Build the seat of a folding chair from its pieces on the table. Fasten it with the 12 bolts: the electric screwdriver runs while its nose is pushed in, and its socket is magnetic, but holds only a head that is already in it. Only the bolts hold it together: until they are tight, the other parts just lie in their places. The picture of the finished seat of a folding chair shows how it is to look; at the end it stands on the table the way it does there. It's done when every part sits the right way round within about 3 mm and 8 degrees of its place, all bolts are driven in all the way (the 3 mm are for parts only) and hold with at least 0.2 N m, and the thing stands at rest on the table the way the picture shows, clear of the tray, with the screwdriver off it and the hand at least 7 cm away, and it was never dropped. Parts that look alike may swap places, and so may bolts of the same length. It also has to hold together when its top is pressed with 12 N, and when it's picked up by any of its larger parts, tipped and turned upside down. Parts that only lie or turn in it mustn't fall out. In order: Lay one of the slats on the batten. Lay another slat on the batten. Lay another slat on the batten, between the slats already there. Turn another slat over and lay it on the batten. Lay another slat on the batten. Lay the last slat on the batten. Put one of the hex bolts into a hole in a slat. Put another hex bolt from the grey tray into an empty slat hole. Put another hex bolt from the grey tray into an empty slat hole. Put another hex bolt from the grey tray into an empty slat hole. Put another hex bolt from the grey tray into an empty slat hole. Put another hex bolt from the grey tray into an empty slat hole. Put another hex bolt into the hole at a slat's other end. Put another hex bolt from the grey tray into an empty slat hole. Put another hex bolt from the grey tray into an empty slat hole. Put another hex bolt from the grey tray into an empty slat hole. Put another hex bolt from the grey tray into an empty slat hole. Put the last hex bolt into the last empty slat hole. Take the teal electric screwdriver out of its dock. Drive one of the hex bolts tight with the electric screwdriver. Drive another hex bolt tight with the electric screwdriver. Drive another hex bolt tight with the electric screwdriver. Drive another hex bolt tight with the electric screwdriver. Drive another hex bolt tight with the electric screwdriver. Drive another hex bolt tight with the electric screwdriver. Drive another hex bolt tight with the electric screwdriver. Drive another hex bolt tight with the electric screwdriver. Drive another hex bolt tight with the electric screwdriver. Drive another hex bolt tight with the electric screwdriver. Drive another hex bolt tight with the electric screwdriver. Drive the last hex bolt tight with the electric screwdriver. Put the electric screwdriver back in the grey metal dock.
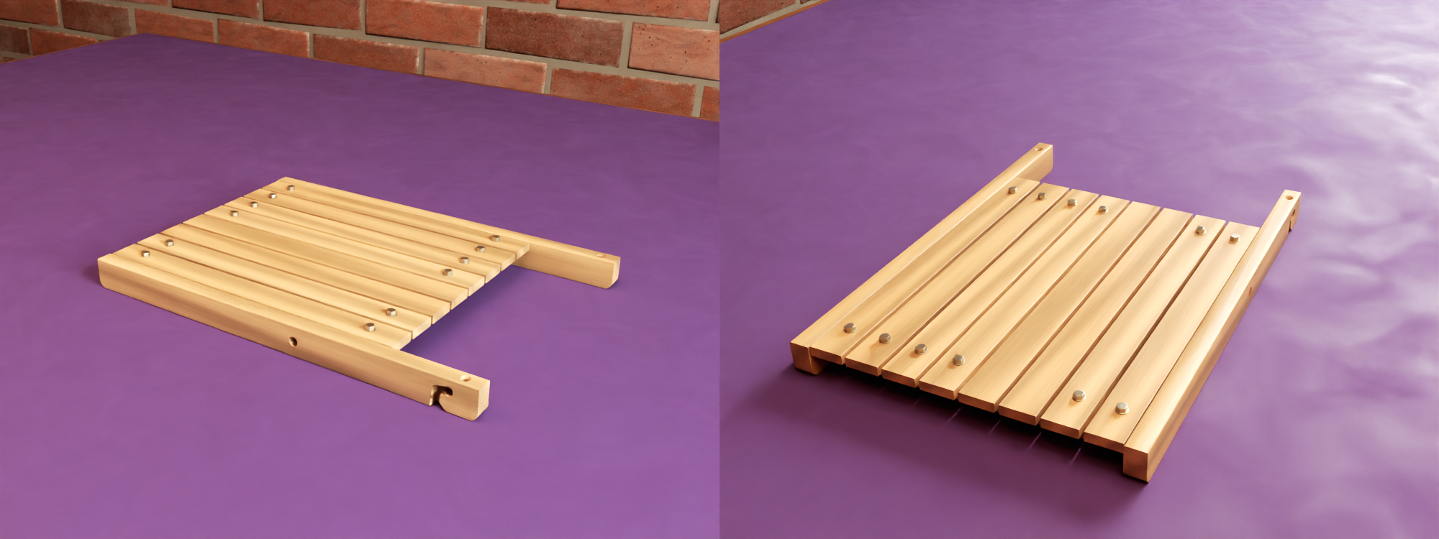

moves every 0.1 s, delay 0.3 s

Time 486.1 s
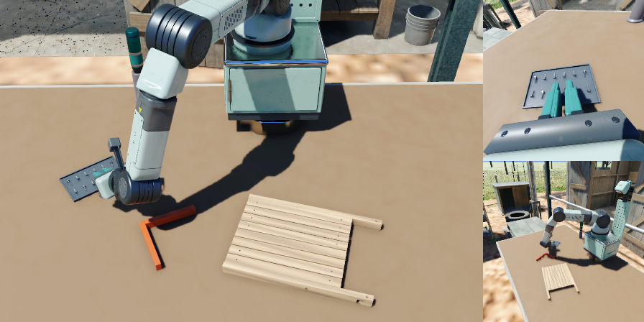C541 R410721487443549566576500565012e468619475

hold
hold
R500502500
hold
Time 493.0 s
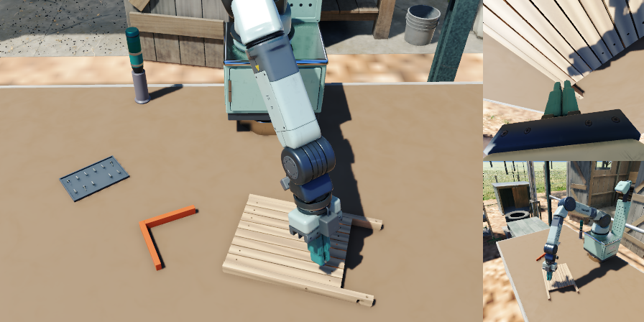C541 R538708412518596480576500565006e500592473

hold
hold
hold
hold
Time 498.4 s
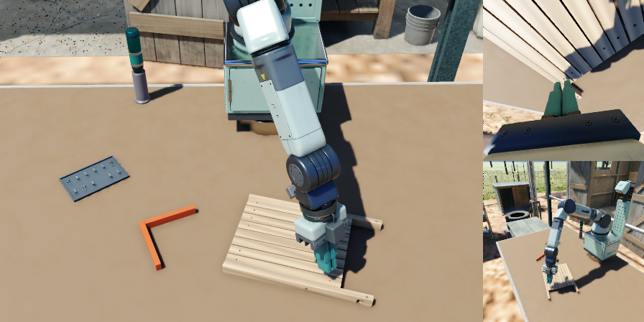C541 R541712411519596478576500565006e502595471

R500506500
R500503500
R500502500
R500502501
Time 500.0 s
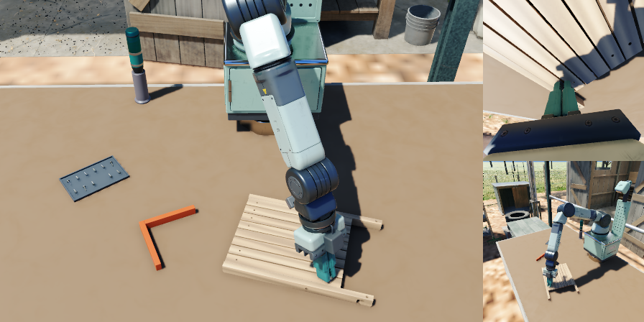C541 R541719411519596478576500565006e504600469

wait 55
R500500500500500500514
R500500500500500500507
hold
hold
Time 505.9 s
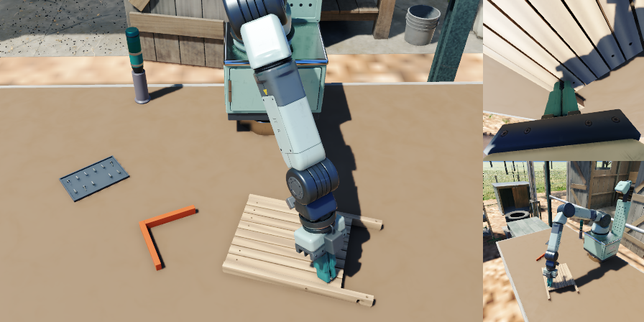C541 R541719411519596478576500565006e504600469

hold
R500499500
R500496501
R499492501
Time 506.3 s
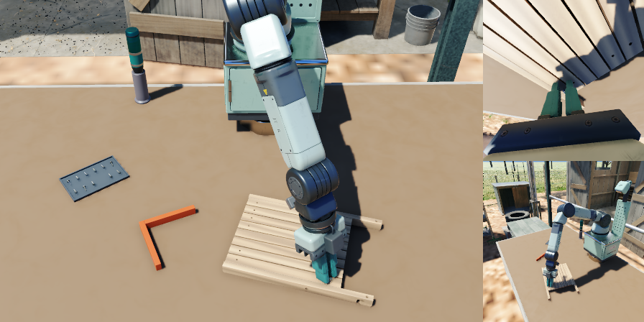C541 R541719411519596478576500565013e504600469

R497490501
R491488504502501502500e492490505
R484487509504501503500
R474487515506501505500
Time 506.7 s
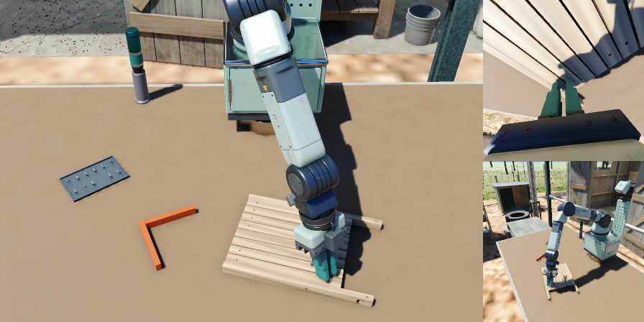C541 R541717411519596478576500565013e503599469

R466489521509501507500
R461490524510501508500
R458492526511502509500
R457493527512502509500
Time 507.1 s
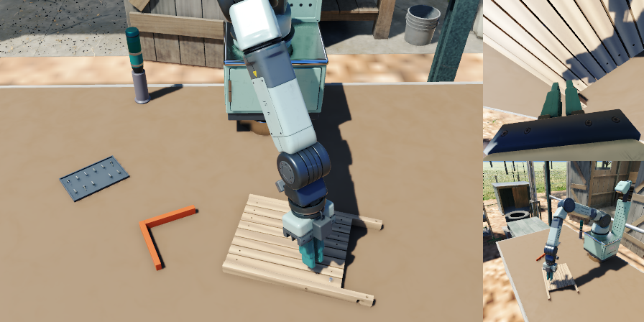C541 R532711416513598485577500564013e499594472

R456493526512502509500
R458495526511502509500
R456496526511501509500
R456496525512501509500
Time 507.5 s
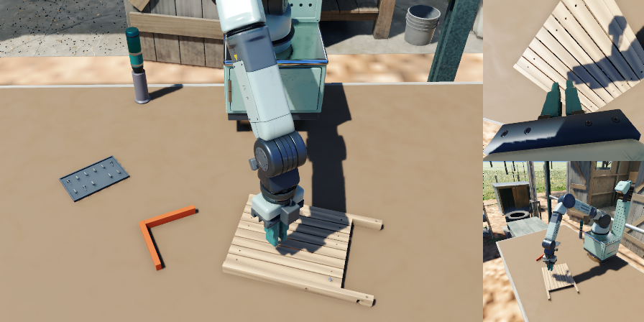C541 R513708427500600501579500562013e494588476

R456497525512502509500
R455497526512502509500
R458498525512502508500
R458498525512502508500
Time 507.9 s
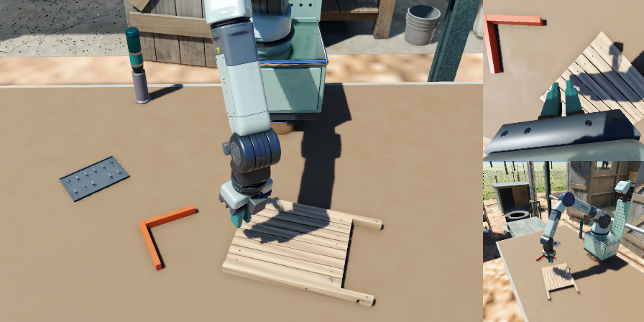C541 R494706439487597518580500560013e490585478

R458499526511502508500e489506500
R458499526511501509500
R458500526512501509500
R458501525512502508500
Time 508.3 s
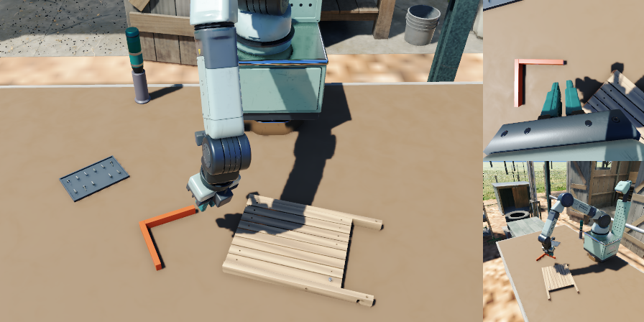C541 R475705450476591535582500558013e487587478

R458501524512502508500
R458502525512502508500
R458504526512502508500
R458507525512501508500
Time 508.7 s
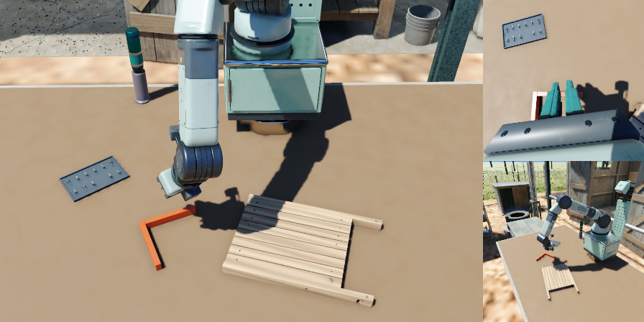C541 R456705461466580550583500555013e482591478

R459509523512501507500e485527496
R462510521511501507500
R465512520510502507500
R471513517508501505500
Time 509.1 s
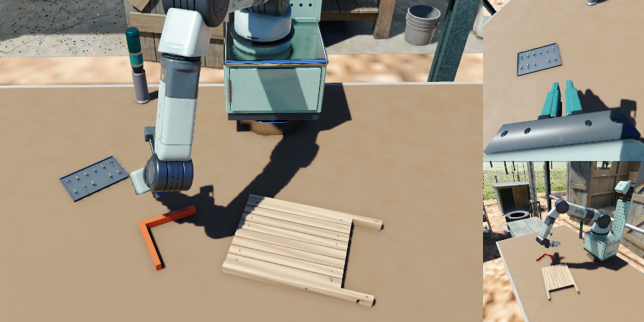C541 R438707471459565564584500554013e478599475

R477513513506500504500
R487510507504500503500
R494508504
R498504501
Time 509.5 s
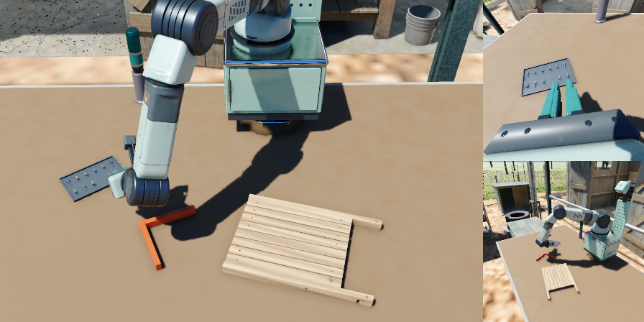C541 R424713479456552573586500552013e472612474

hold
hold
hold
hold
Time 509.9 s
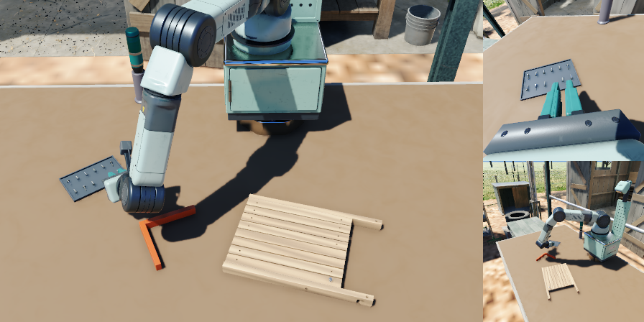C541 R421715481455549575586500551013e471617474

hold
hold
hold
hold
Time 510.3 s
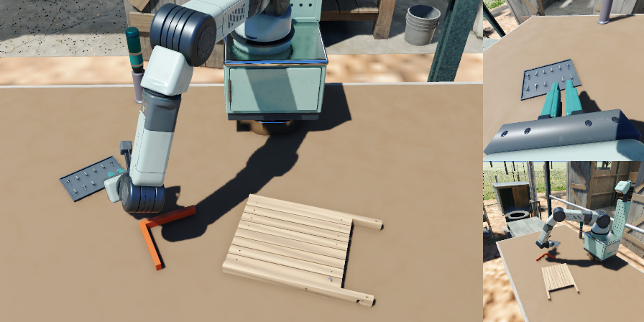C541 R421715481455549575586500551013e471617474

hold
hold
hold
hold
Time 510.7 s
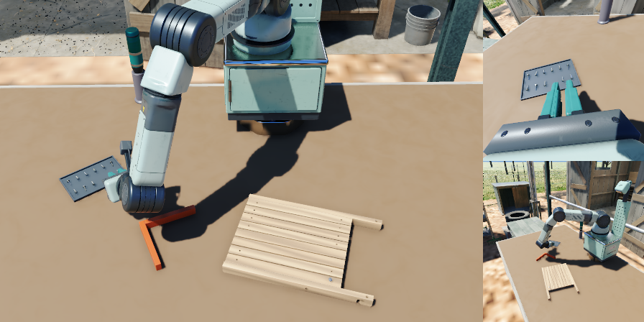C541 R421715481455549575586500551013e471617474

hold
hold
hold
hold
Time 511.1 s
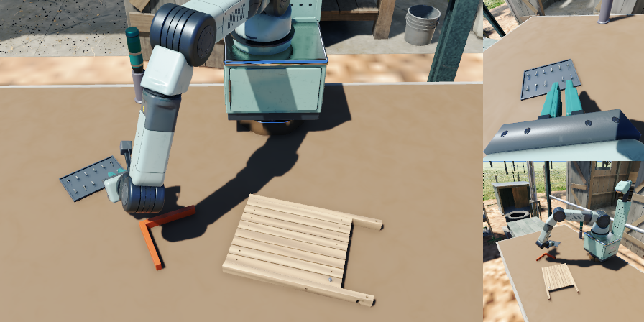C541 R421715481455549575586500551013e471617474

hold
hold
hold
hold
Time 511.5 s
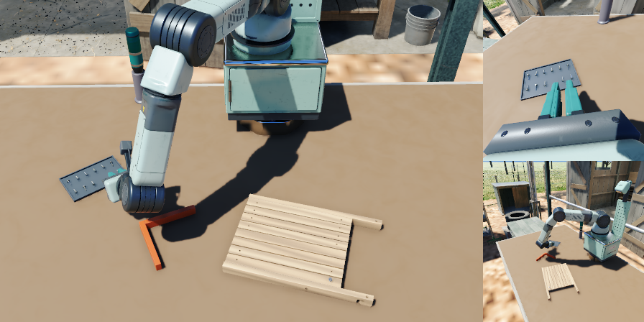C541 R421715481455549575586500551013e471617474

hold
hold
hold
hold
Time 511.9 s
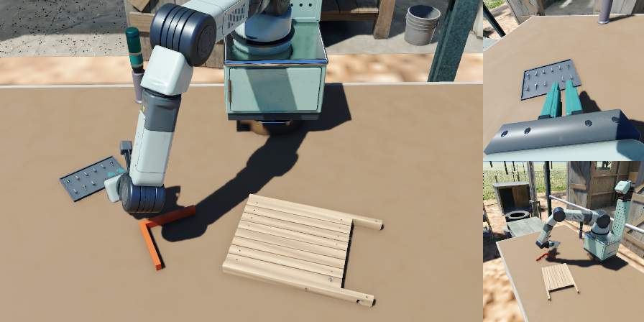C541 R421715481455549575586500551013e471617474

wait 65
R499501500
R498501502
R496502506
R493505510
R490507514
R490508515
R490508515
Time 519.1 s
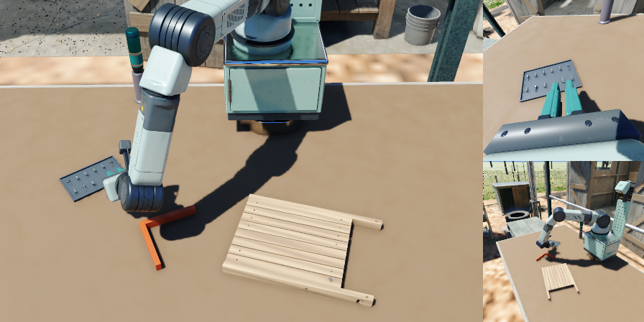C541 R420716483455549575586500551013e470617474

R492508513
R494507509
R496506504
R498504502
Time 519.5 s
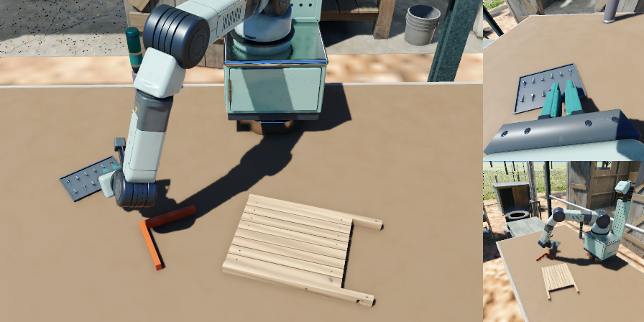C541 R416720489455549575586500551013e467619475

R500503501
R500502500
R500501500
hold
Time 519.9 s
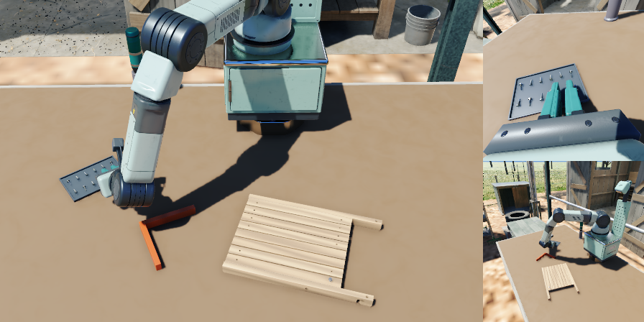C541 R414722491455549575586500551013e466621476

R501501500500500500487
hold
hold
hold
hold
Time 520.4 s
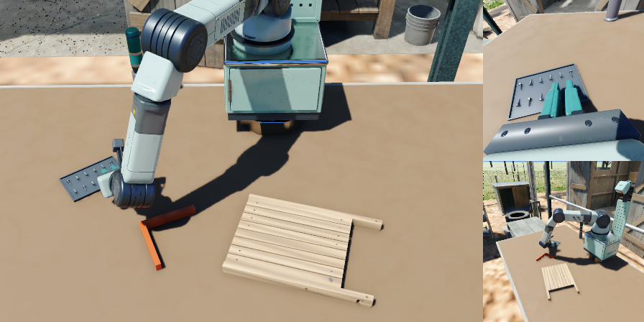C541 R414722491455549575586500551009e466621476

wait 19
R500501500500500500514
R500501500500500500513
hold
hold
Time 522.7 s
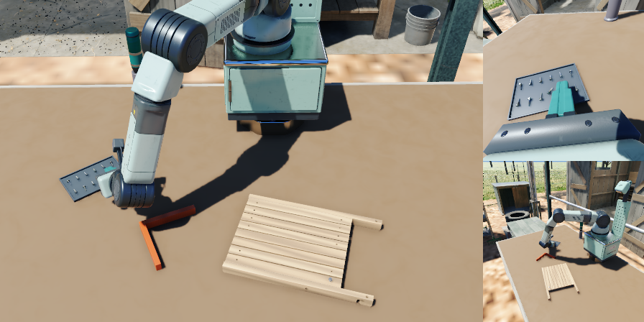C541 R414722491455549575586500551000e466621475

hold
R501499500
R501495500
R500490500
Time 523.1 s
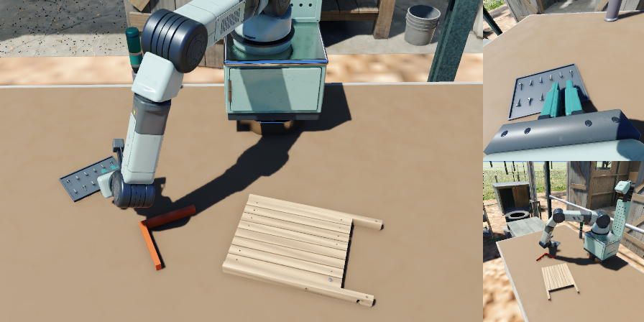C541 R414722491455548575586500551013e466621475

R499485498
R499479494
R498477489
R497479483
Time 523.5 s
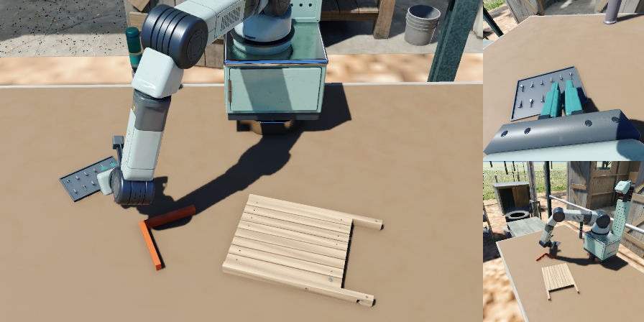C541 R414719491455549575586500551013e466619476

R497486479
R496496475
R496506476
R497512480
